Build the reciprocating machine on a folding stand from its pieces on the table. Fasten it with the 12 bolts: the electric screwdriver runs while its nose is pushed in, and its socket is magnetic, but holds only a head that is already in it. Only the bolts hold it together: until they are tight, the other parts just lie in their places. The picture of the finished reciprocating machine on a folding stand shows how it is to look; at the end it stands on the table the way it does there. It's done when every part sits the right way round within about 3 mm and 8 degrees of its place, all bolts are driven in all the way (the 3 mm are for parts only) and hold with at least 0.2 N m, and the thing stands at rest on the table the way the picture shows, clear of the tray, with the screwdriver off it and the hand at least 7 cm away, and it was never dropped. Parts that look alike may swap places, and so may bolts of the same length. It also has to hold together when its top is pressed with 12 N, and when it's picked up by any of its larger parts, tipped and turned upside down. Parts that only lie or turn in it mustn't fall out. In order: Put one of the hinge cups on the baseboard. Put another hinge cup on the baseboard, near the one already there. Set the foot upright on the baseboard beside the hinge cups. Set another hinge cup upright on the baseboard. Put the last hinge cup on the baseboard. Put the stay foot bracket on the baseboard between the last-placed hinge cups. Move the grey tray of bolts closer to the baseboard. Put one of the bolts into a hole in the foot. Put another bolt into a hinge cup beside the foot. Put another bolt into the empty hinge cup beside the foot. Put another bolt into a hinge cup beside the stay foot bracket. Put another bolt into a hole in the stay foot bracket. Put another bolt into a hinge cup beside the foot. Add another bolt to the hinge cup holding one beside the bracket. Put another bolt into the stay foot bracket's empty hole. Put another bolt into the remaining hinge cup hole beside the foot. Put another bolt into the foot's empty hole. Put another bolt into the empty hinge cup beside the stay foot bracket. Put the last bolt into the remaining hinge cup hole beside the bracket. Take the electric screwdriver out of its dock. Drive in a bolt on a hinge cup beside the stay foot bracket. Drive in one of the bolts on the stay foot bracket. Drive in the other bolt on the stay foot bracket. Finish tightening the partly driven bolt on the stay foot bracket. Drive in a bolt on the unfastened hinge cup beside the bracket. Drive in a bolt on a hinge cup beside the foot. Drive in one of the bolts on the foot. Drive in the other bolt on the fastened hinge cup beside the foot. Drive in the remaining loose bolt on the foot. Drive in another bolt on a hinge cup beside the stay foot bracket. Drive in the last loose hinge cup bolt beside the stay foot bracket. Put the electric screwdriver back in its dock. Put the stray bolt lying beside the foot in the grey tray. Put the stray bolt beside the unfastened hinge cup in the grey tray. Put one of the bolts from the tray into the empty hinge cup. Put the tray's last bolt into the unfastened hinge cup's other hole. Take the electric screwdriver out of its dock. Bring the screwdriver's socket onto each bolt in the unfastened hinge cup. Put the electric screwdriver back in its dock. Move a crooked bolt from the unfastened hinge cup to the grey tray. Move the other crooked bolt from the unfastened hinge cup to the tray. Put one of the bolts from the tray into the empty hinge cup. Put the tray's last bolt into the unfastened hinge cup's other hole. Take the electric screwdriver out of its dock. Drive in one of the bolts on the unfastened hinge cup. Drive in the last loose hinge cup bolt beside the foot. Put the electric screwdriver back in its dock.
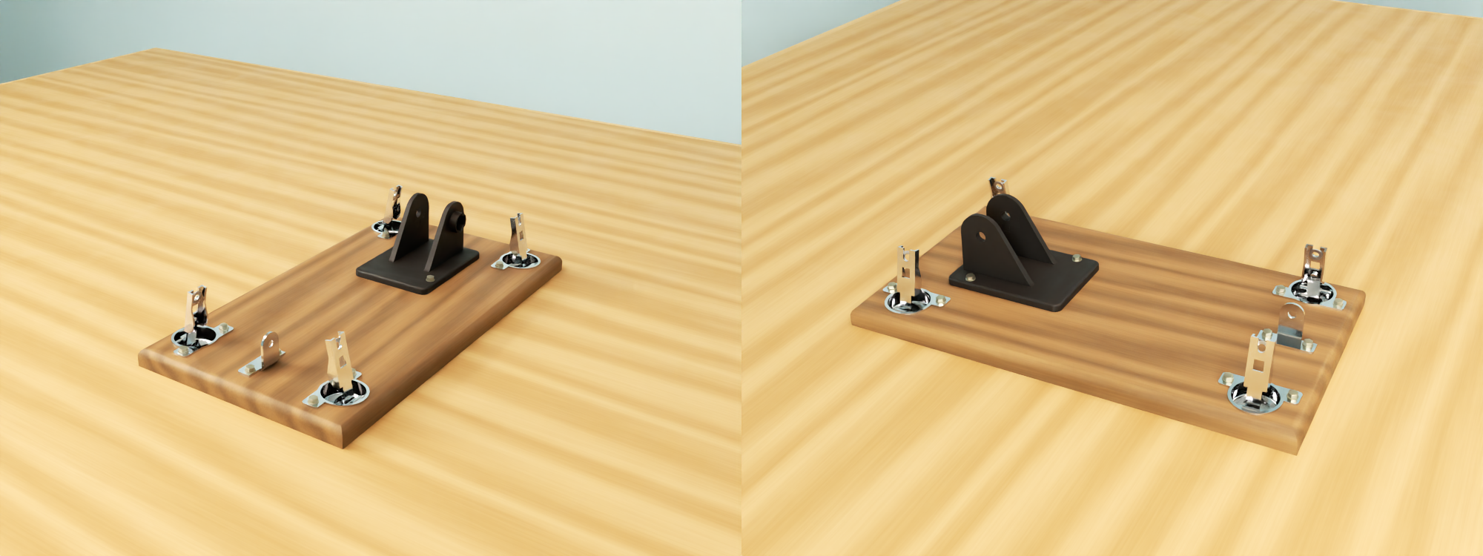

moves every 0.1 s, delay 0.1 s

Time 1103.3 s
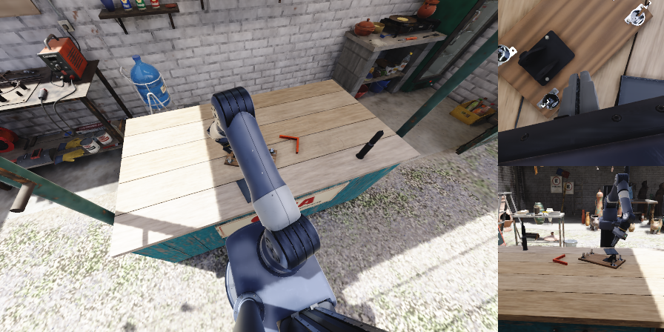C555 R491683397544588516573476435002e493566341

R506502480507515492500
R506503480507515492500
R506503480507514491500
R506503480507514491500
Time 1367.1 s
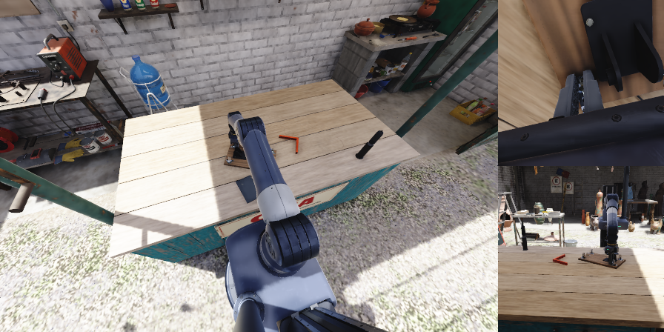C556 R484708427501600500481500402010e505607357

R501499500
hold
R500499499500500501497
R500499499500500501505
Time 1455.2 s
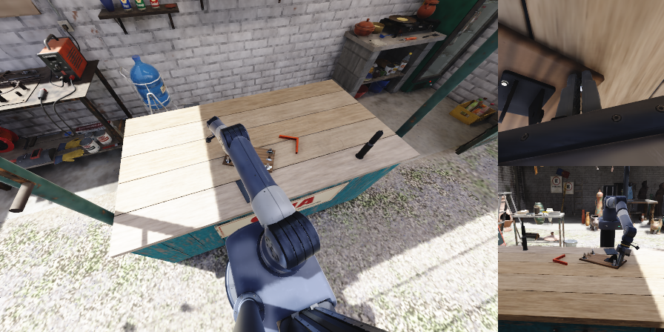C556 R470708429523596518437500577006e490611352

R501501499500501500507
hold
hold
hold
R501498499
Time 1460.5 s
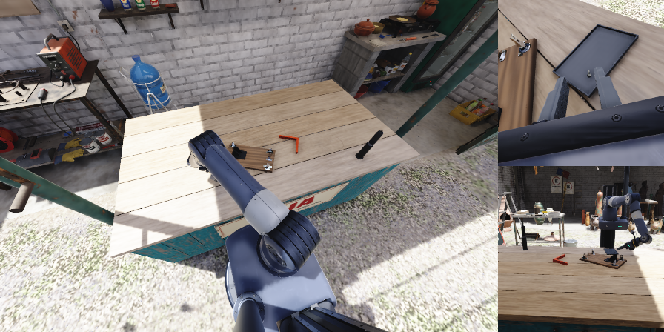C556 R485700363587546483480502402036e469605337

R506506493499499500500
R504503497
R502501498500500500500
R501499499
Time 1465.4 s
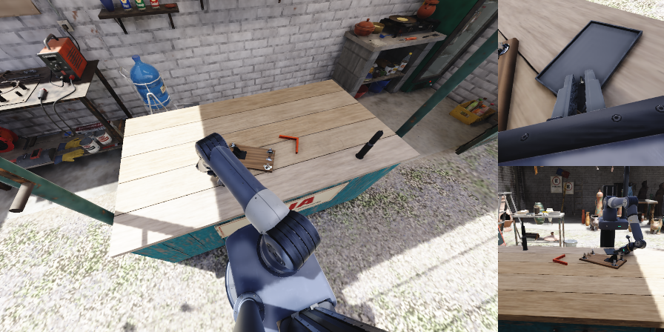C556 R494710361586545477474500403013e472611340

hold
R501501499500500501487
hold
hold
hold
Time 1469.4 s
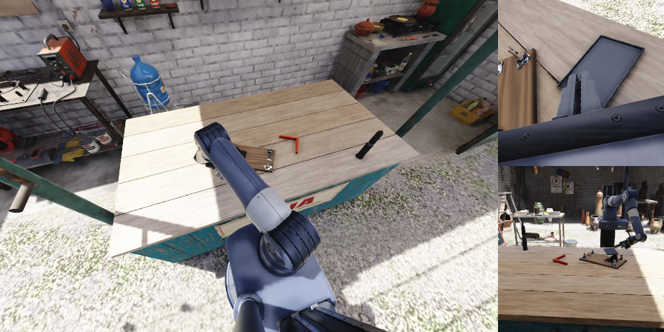C556 R493695366584549478474500403005e475598340

R498477528503498516500
R497482527503497517500
R496485527503497517500
R496488526503497517500
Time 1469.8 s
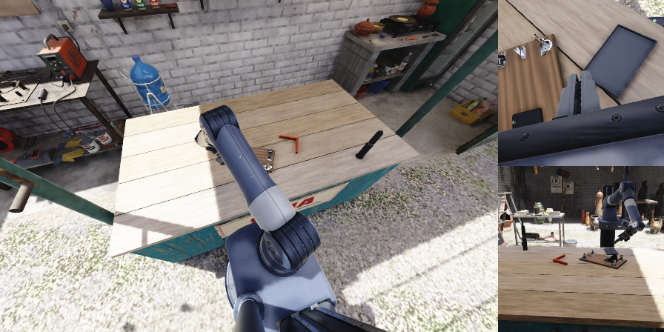C556 R491685378571568482478497402005e483583340

R497490526503497517500
R497492525502497518500
R497495525502498518500
R497496524503498517500
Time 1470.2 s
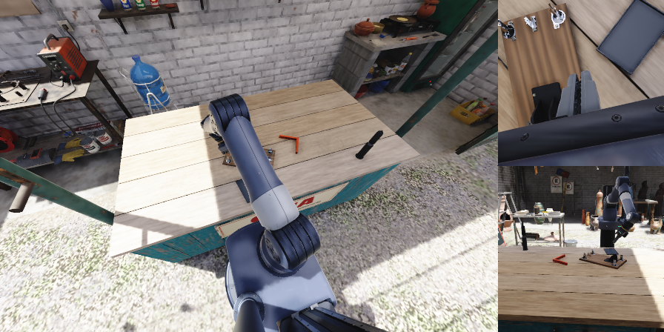C556 R489681390551585488484496401005e491575341

R497497525503497518500
R497498524503497518500
R497500524503497517500
R497502524503498517500
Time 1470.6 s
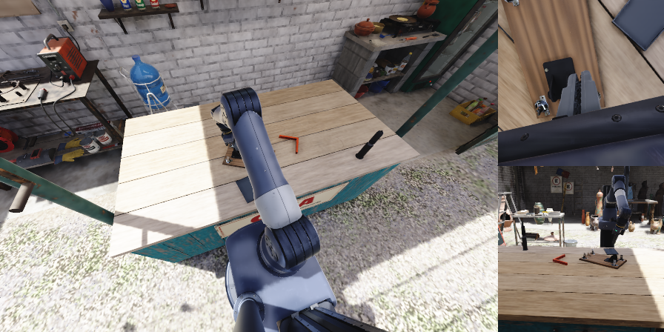C556 R488680400528596492488495401005e499572343

R497504525503498517500
R497506525503497517500
R497509526503497518500
R497512526503498518500
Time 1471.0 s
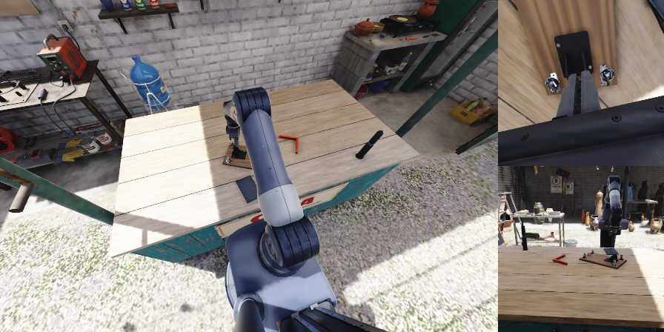C556 R486682412503600497493497400005e506575347

R496516525503498517500
R496523524502498515500
R497527521502498512500
R498527514502499507500
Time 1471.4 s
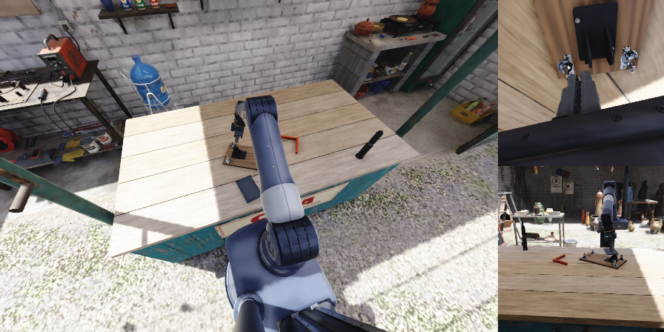C556 R484689423478597500497499400005e512586354

R500524508
R500519503
R500512500500500500500
R500505499
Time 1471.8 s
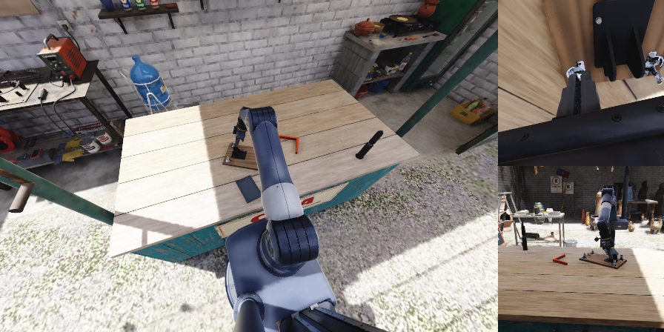C556 R483700428472596501498500400005e514597358

hold
hold
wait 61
R501500499
R501502499
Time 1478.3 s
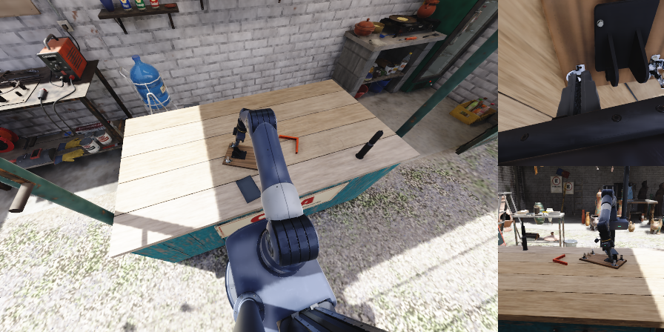C556 R483701428472596501498500400005e514598358

R501504499
R501505499
R501505499
R500504500
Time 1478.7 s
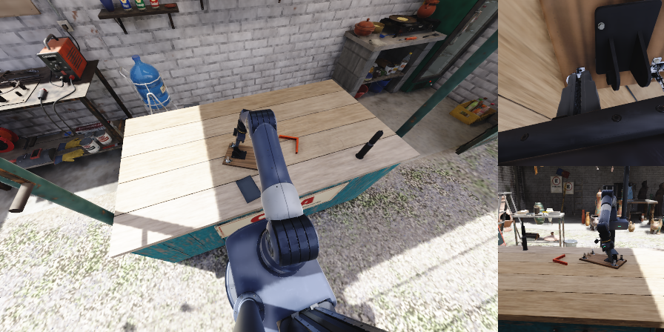C556 R483703427472596501498500400005e514600358

R500503500
R500503499
R500503499
R500502499
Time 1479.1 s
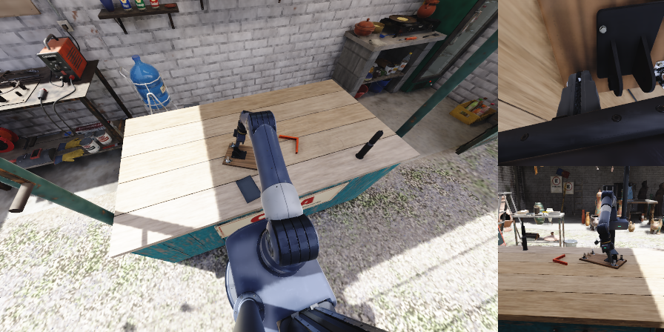C556 R483705428472596501498500400005e514601358

R500501500
R501501499
hold
hold
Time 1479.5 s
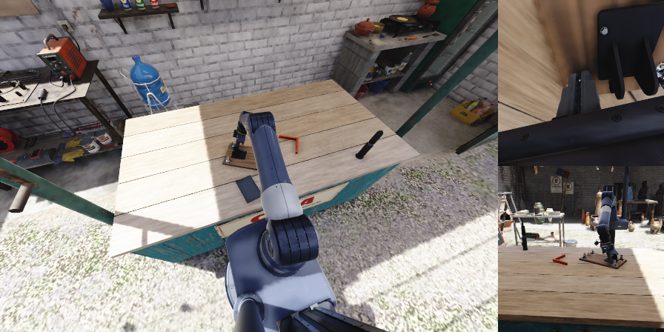C556 R483706427472596501498500400005e513602359

R500500500
hold
R501501499
R501501499
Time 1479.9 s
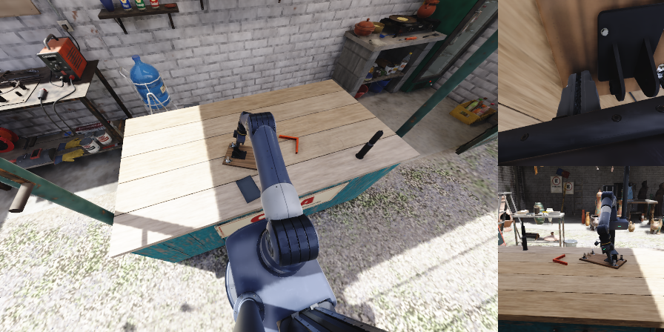C556 R483707428472596501498500400005e513603359

hold
R500501499
R500501499
R500501500
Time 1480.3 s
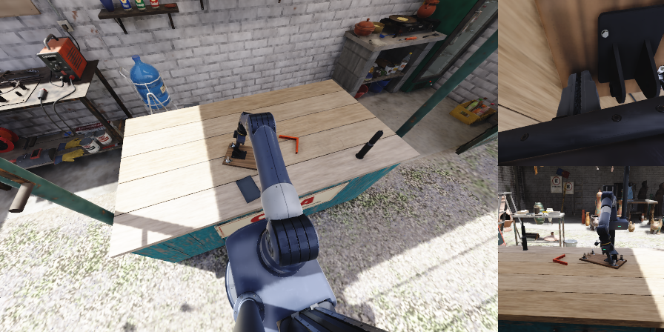C556 R483707427472596501498500400005e513603359

hold
R501502499
hold
hold
hold
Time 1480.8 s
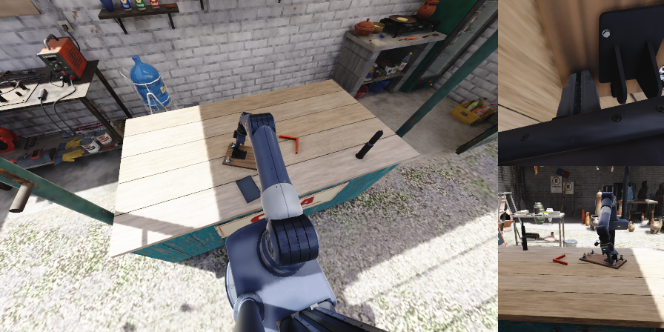C556 R483708428471596501498500400005e513603359

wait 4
R501502497
hold
hold
R502502499
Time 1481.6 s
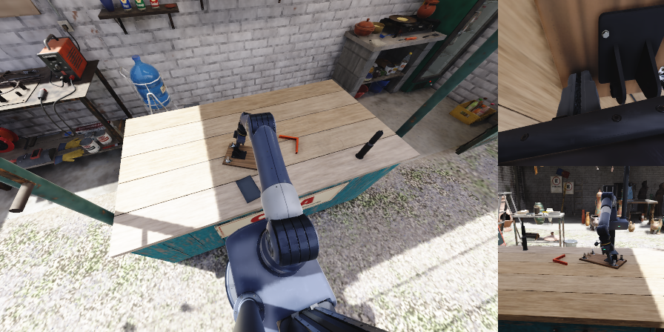C556 R483708428471596501498501400005e514603359

hold
R501502500
R500502500
R499502499
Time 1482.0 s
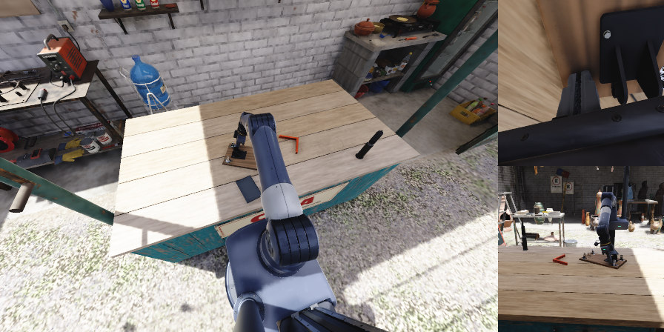C556 R483708428471596501498500400005e514604359

R499502497
hold
R500502497
hold
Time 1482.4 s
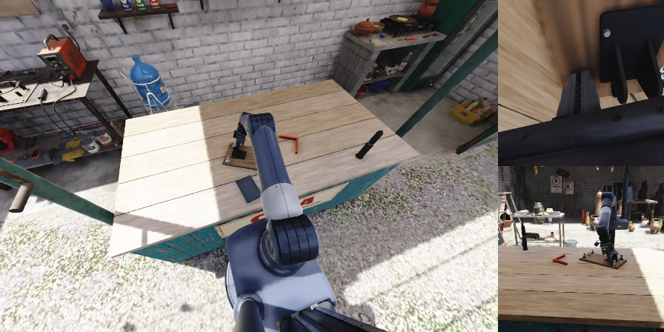C556 R483708428471596501498501400005e513604359

hold
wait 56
R501502497
hold
hold
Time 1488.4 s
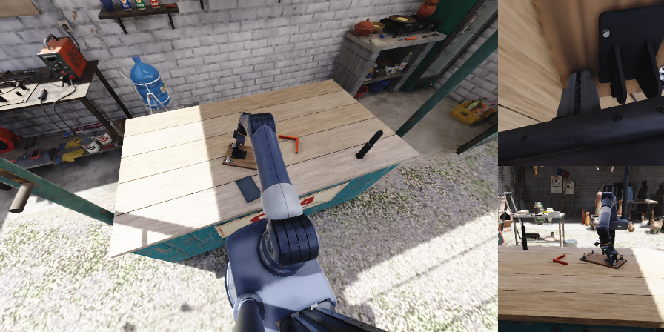C556 R483708428471596501498501400005e513603359

hold
R501502497
hold
hold
hold
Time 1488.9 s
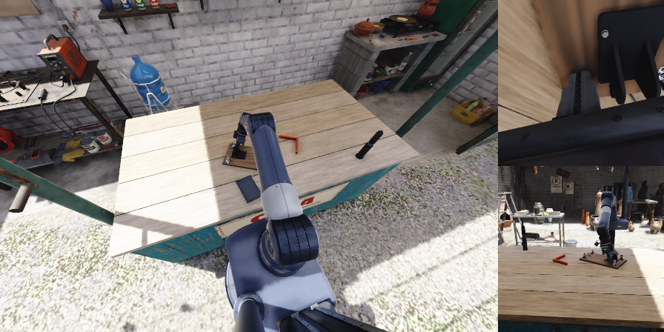C556 R483708428471596501498501400005e513603359

hold
hold
hold
hold
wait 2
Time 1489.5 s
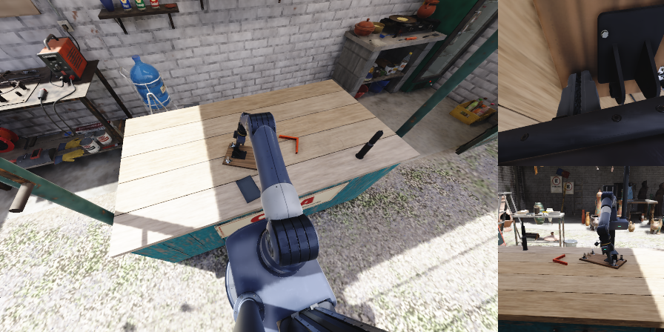C556 R483708427471596501498501400005e513603359

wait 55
R501501499
hold
hold
hold
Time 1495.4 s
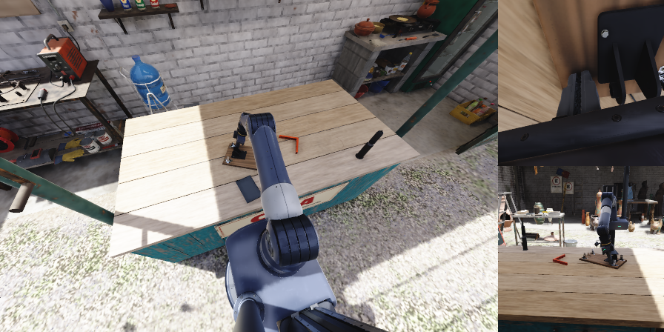C556 R483708428471596501498500400005e513603359

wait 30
R501500499500500500514
R501500499500500500508
hold
hold
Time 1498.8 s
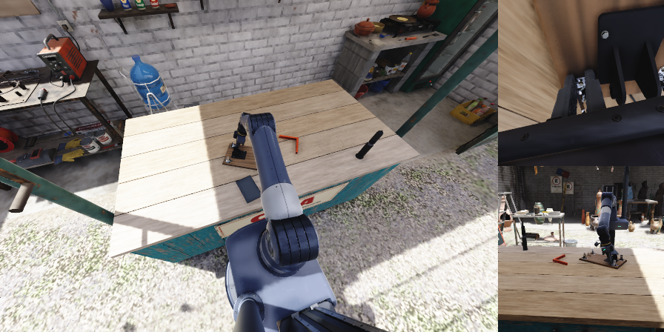C556 R483708427471596501498500400013e513603359

hold
R500497499
R500494499
R500492500
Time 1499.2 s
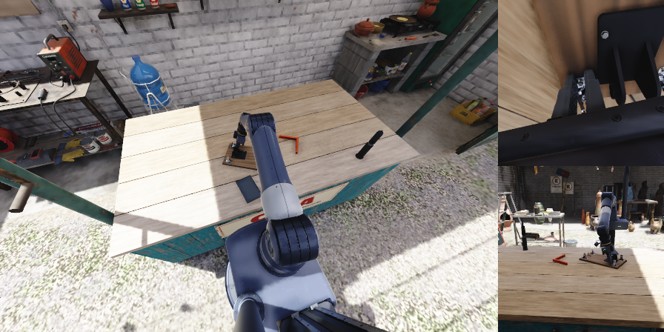C556 R483708427471596501498500400013e513603359

R501491500
R501489499
R501486499500500500517
R500484499
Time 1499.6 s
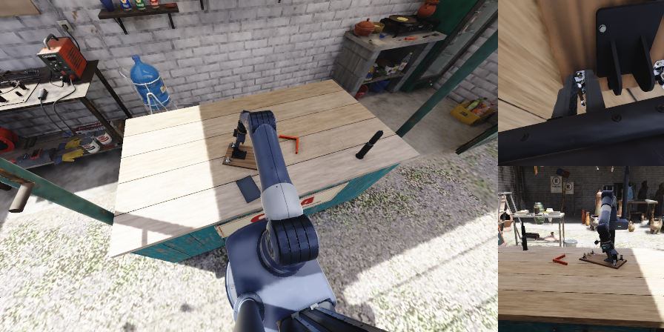C556 R483704427471596501498500400013e514600358

R500483499
R500483499
R501487499
R501493500
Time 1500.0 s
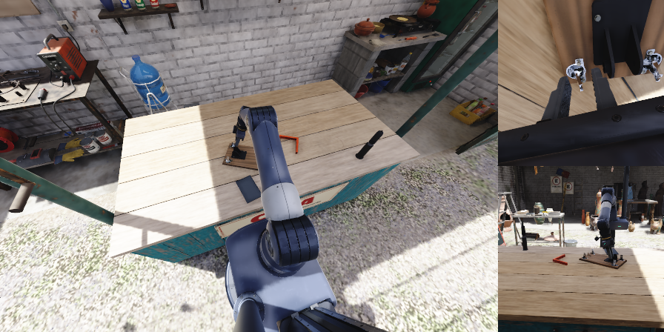C556 R483697427471596501498500400030e514595357

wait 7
R500499499
hold
hold
hold
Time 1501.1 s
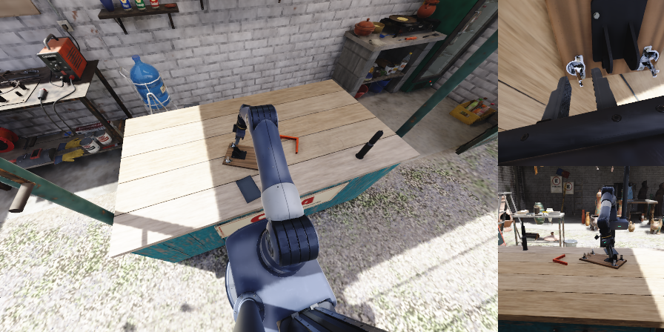C556 R483695428471596501498500400030e514594357

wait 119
R504496498
R510491497
R519487496500501500500
R527486495500503500500
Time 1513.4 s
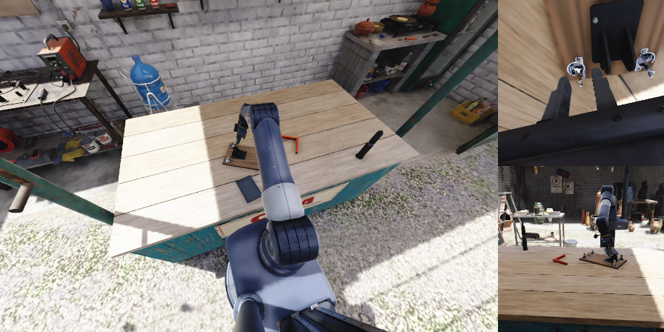C556 R486693427471596501498500400030e515592357

R535484493499508500500
R542482491499511500526
R546482491499514499500
R549482490499516499500
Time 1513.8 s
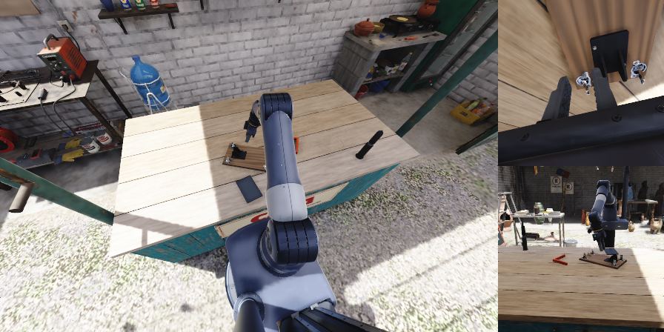C556 R502686424472596504485500401034e523582354

R549482490499517499500
R550482490498518499500
R548483491498518499500
R547484491499519499500
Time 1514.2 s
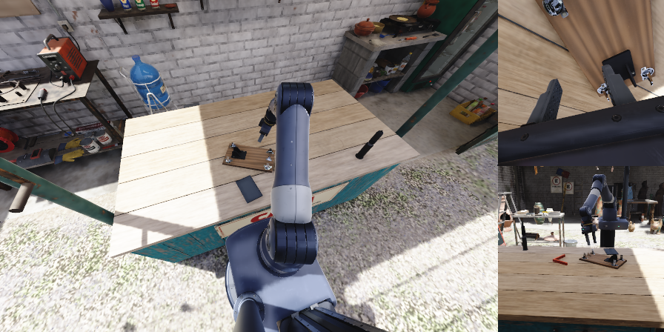C556 R523679420475596509459498409056e534571349

R545485491499518499500
R545484491499518500500
R544484491499518500500
R542485491498518499500
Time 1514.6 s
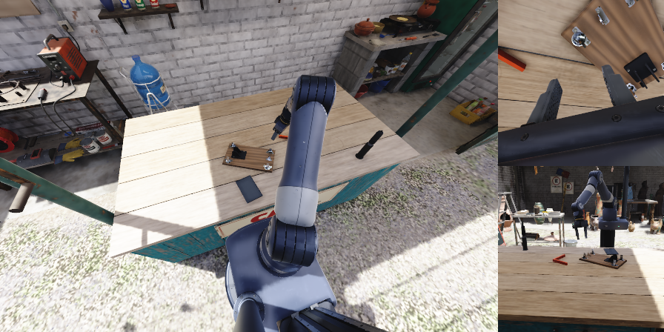C556 R543672417478597514436497424056e543564344

R542485491498518499500
R543486491499518499500
R542486491499518499500
R541486491498518499500
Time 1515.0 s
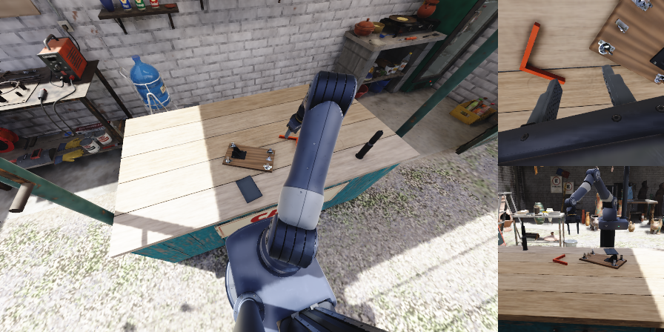C556 R562666414484597517417496444056e551559339

R542485492499519499500
R541487492499518499500
R541487492499518499500
R542486492499519499500
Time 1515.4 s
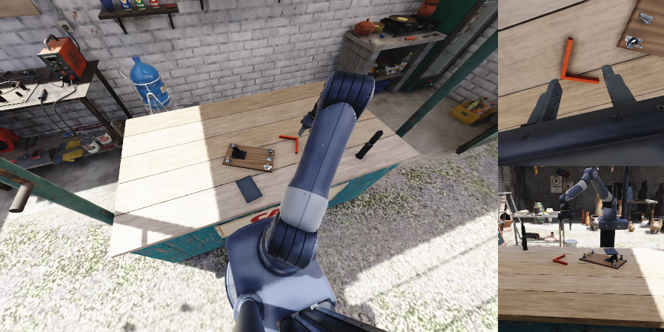C556 R580660411490598519405496469056e557557334

R541486492499518499500
R541487492499518499500
R541487492498518499500
R540487492498518500500
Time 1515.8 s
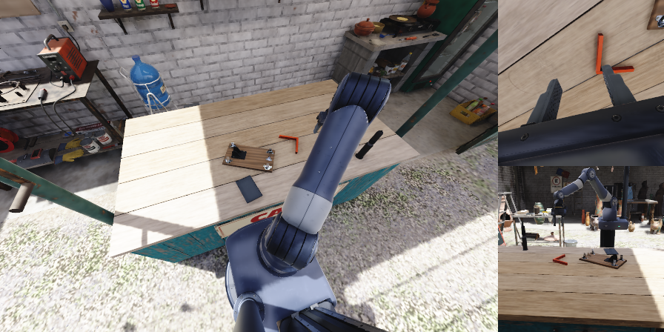C556 R598654407497598519400497497056e563557331

R539487492499518499500
R539487492499519499500
R538488492499518499500
R539488492499518499500
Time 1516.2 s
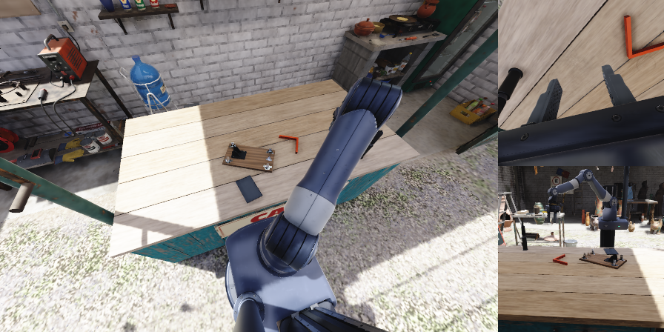C556 R615649405502599517403498525056e569559329

R538488492499518499500
R533490493499516499500
R529491494499514499500
R524492495499511499500
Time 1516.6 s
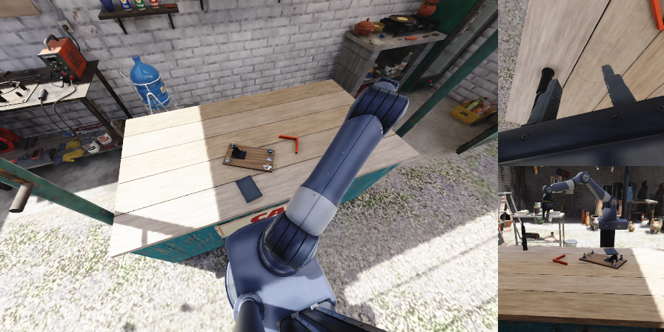C556 R631645402507599514413500549056e576563329

R518494496500508500500
R512496497500506500500
R506497498
R501499498500501499500
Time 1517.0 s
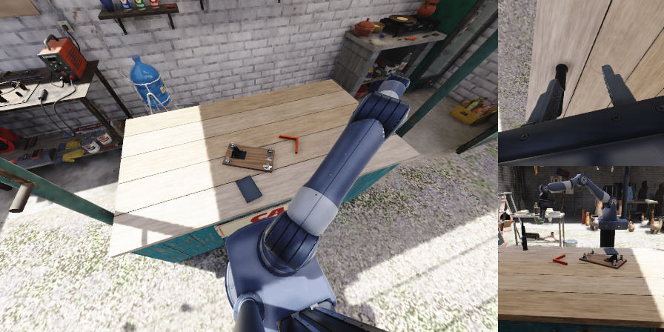C556 R639642400509599512419500559056e580568329

R500499499
hold
hold
B500498500
